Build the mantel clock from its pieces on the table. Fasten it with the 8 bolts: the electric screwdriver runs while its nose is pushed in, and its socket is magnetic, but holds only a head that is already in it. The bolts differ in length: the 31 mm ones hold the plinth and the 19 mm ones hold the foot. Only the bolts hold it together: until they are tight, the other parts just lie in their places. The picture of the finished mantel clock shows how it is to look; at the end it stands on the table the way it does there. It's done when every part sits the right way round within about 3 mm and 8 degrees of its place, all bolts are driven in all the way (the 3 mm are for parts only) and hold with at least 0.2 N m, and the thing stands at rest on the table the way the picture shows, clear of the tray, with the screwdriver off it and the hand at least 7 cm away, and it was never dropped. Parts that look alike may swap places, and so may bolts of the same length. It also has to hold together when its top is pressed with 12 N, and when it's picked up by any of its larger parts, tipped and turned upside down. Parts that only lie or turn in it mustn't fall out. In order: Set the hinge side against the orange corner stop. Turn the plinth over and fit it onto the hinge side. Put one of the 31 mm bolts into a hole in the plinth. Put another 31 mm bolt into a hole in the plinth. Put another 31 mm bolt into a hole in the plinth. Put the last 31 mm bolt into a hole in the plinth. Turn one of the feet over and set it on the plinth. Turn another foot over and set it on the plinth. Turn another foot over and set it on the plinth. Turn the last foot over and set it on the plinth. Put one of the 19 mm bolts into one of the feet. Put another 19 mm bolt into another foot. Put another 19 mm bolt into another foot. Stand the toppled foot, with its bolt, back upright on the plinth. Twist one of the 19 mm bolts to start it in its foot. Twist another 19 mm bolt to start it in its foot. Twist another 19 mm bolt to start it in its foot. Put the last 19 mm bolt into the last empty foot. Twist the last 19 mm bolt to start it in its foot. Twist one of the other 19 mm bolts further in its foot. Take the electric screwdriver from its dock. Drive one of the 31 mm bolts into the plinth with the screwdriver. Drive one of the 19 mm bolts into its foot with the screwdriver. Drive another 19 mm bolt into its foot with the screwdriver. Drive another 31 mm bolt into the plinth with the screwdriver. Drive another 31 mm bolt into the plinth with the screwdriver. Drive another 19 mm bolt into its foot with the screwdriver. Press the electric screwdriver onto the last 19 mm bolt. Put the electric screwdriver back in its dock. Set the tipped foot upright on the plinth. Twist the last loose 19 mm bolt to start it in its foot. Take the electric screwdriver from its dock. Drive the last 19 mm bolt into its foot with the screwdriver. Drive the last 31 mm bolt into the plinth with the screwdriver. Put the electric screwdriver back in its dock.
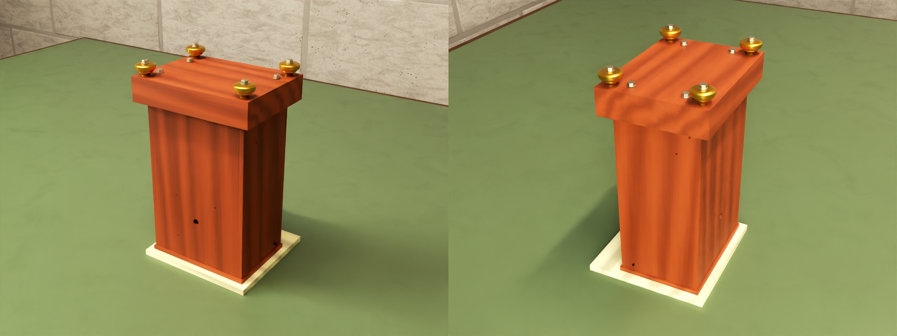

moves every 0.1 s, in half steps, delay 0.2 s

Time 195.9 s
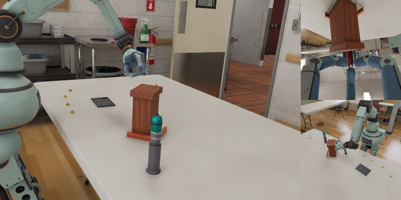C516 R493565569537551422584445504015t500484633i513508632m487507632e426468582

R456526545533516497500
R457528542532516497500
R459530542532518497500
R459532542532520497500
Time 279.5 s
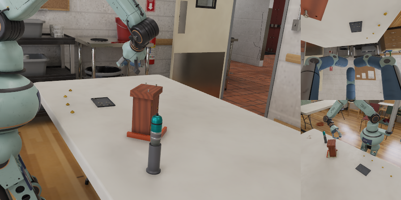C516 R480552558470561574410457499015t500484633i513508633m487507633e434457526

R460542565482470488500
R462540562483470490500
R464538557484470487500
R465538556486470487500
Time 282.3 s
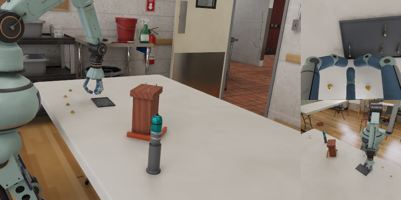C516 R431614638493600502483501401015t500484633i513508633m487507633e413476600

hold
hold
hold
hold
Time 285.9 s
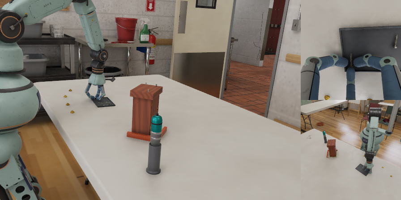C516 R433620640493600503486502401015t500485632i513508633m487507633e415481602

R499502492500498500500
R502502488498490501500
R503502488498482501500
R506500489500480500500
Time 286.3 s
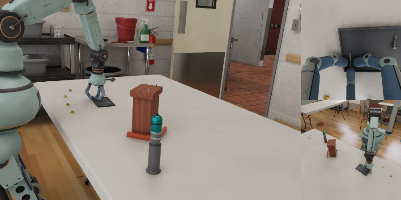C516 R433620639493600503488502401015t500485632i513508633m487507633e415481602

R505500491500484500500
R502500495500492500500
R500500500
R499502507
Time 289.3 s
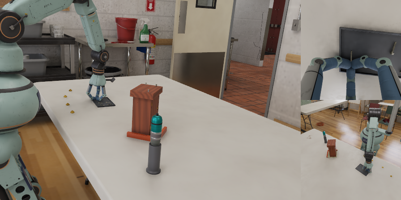C516 R434621638492600502501502400001t500492632i507504632m493504632e416482602

R500490500t500504497
R500486500
R500482500i494496495
R500480500
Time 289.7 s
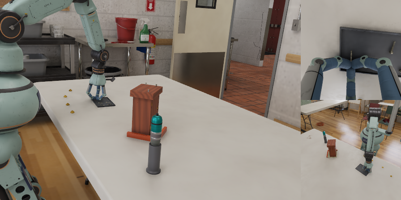C516 R434619638493600502501502400001t500492632i507505632m493504632e415480601

R500486500
hold
hold
hold
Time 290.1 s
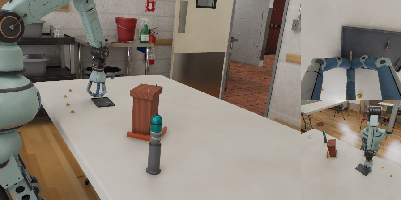C516 R434616638492600502501502400001t500492632i507504632m493504632e415478600

hold
hold
hold
hold
hold
hold
hold
hold
hold
hold
Rm506496496
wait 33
R501496497
R506484489499506503500
R513472479499514507500
R519468468499522509500
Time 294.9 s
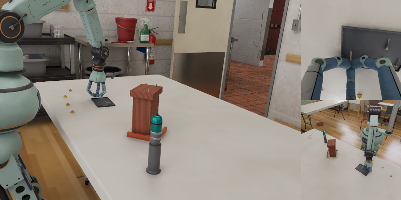C516 R434615637492600501500501400000t500492632i507504632m493504632e415477599

R523470457498528512500
R528466453498532516500
R528466453498532516500
R528468453500532515500
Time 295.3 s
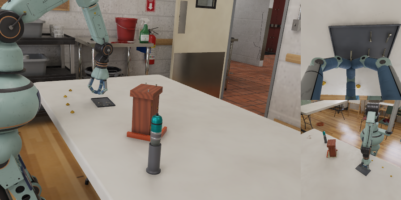C516 R438608630485599503482500402000t500492632i507504632m493504632e420471592

R526468454500534515500
R526468454502534514500
R524468455503532516500
R524466455504532515500
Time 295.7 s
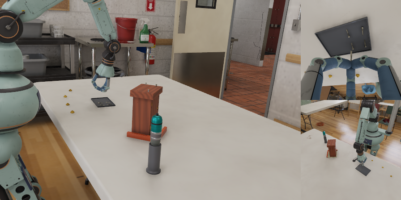C516 R444600620475596509457497410000t500492632i507504632m493504632e425466582

R524468455504532515500
R526468454504532515500
R526470454506532515500
R526472454508532514500
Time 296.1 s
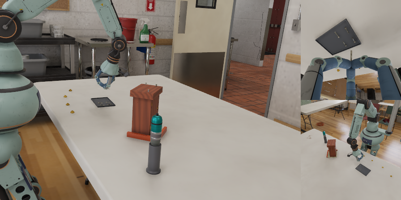C516 R449593610467592519437494423000t500492632i507504632m493504632e429463571

R524474455508532514500
R522472456508532514500i494496494m505497496
R520472456508532514500
R523474457510532513500
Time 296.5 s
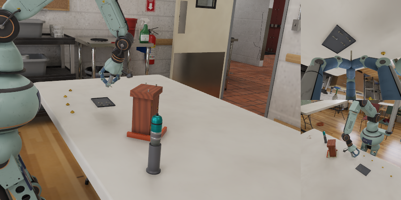C516 R455587600464587534420490440000t500492632i507504632m493504632e432459560

R524474455512532512500
R523472453512530512500
R521470454514530512500
R520470456514532512500
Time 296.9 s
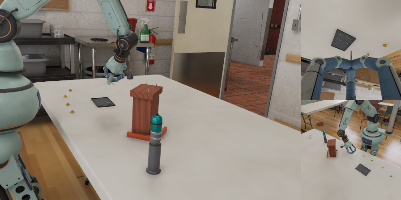C516 R460580591467580549409486461000t500492632i507504632m493504632e433457549

R520470456514532512500
R522470456515532509500
R522470456517530508500
R521470454517530508500
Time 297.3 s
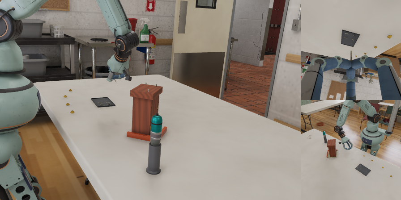C516 R465573581474572565403482482000t500492632i507504632m493504632e433455538

R521472454517530508500
R522472456518530507500
R522470456518532507500
R524470455519532505500
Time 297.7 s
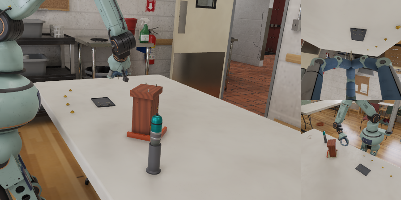C516 R470566571487562578403477502000t500492632i507504632m493504632e432454528

R523472453519530505500m505497497
R523476453519530505500
R523482453519530505500
R524488450521530504500
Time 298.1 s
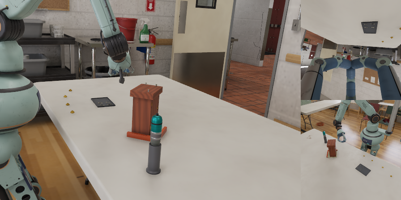C516 R476559561505549587407471521000t500492632i507504632m493504632e430454519

R524494450521528504500
R525498448520528502500
R525500448522530501500
R526506445522530501500
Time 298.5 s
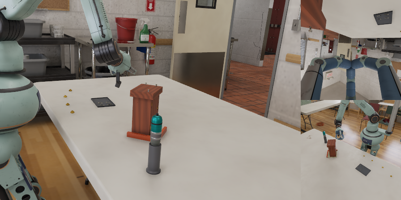C516 R482557550523536590414464536000t500492632i507504632m493504632e431457510

R529510446522528501500
R531514445522528501500
R530516448520528500500
R527514451516524497500
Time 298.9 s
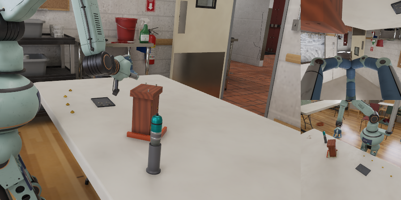C516 R488558538543521588424456547000t500492632i507504632m493504632e434465501

R523514457514520496500
R516516471510516498500
R510518483506510499500
Ri494496495
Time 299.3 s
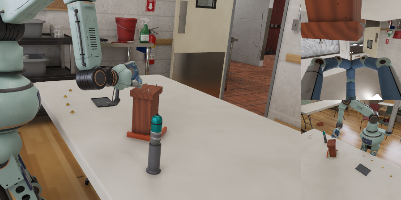C516 R494561528557510581432451554000t500492632i507504632m493504632e437473495

hold
R500500500499502498500
hold
R500500500500500500500
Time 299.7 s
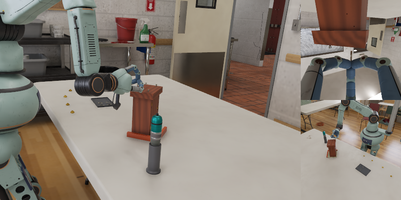C516 R495562526560508580433450555000t500492632i507504632m493504632e437474494

hold
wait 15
Ri494497496m506497496
hold
R501502502
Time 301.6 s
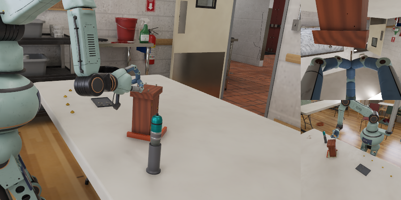C516 R495562526560508580433450556000t500492632i507504632m493504632e437474494

hold
hold
hold
hold
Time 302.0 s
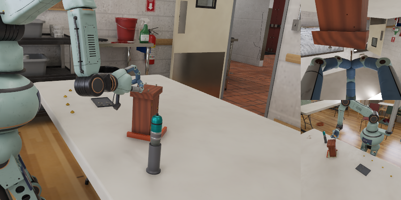C516 R495563526560508580433450556000t500492632i507504632m493504632e437475494

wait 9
R500502500503500501500
R499504498
R499504498503500501500
R500506500
R500508500
R500508500
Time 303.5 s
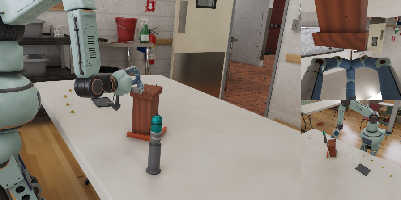C516 R495563526560507580434449555000t500492632i507504632m493504632e438476493

R500506500
R500504500
R500504500
hold
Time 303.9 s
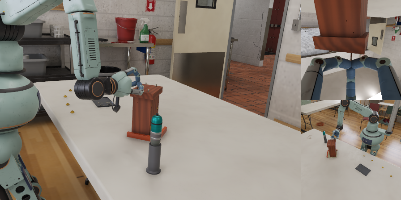C516 R495565526560507580434449555000t500492632i507504632m493504632e439477493

hold
hold
hold
hold
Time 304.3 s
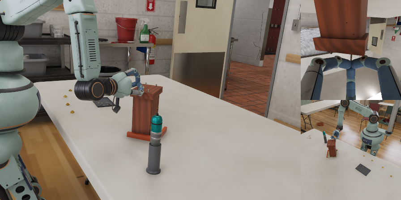C516 R495565526560507580434449555000t500492632i507504632m493504632e439478493

hold
hold
hold
hold
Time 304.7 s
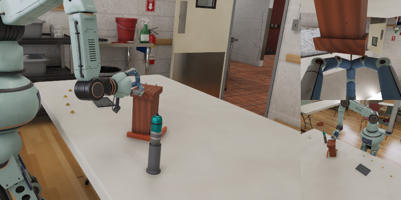C516 R495565526560507580434449555000t500492632i507504632m493504632e439478493

hold
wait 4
R500502500
hold
Ri495497496m505497496
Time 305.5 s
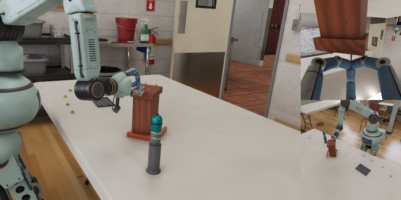C516 R495565526560507580434449555000t500492632i507504632m493504632e439478493

Rt500502499i498499499m502499499
Rt500499500i501500500m499500500
Rt500497500i503502500m497501500
hold
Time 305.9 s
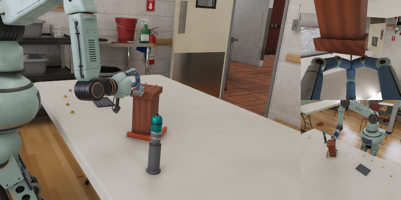C516 R495566526560507580434449555001t500492632i508504632m493504632e439478493

Ri502501500
Rt500496500i503502500m497502500
Rt500495500i503502500m496503500
R500496500m497502501
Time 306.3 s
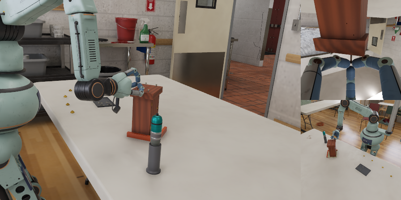C516 R495566526560507580434449555007t500489632i510506632m490505632e439478493

hold
R497496499m499501501
R496492495
R495490493
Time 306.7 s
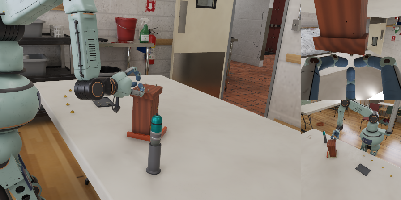C516 R495565526560507580434449555014t500485632i513508632m487507633e438477493

R494488492
R493486490
R494490492
hold
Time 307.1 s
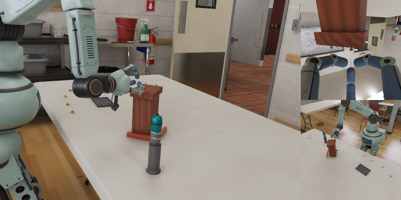C516 R494562524560507580434449555015t500484632i513508632m487508633e437475492

hold
hold
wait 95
R490492498498498501500
R478482494496494502500
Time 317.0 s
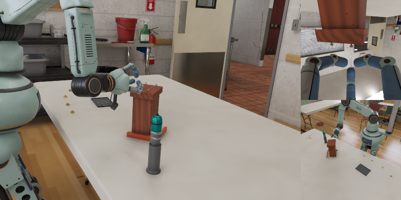C516 R493562524560507580434449555015t500484632i513508632m487508633e436474492

R464484513494486501500
R458490544487478501500t500502501i499499501m501499500
R457496562483472501500t500502499i498499499m503498498
R456498569482468499500t500504498i495497497m506496496
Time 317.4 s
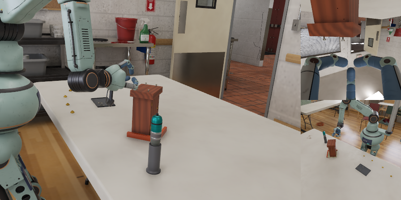C516 R486559528552512584429451551015t500485632i513508632m487508633e433469493

R457500567482468499500t500508495i490494493m511494493
R460500563483468496500t500510494i486492490m514492490
R463500560482466495500t500508495i489494492m510494492
R465500556482466495500t500505498i492496495m508496496
